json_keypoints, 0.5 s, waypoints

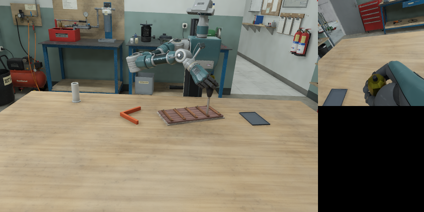R 561 -5 178, -3 76 -65, 100 -1 -5, 0, tips 15 40 122, 24 48 123, 6 50 124, -10 44 55, -22 42 51. Base. Camera 1684 -306 527, -92 2 -38, 1 100 4
{"arm": {"points": [563.9, -96.4, 255.1, 550.9, -4.8, 178.1, 570.8, -4.9, 177.2], "thumb": [14.9, 39.7, 121.6], "index": [23.7, 48.4, 123.2], "middle": [6.2, 50.0, 123.5], "ring": [-10.1, 43.8, 55.2], "little": [-21.9, 42.0, 51.0]}, "base": [0.0, 0.0, 0.000]}

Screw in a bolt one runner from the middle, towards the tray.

{"arm": {"points": [563.6, -96.1, 252.1, 550.4, -4.9, 174.6, 570.4, -5.0, 173.6], "thumb": [15.5, 69.5, 105.7], "index": [20.4, 38.9, 118.8], "middle": [4.5, 34.0, 112.5], "ring": [-10.0, 42.4, 56.6], "little": [-21.2, 41.3, 51.3]}, "base": [0.0, -0.3, -0.001]}
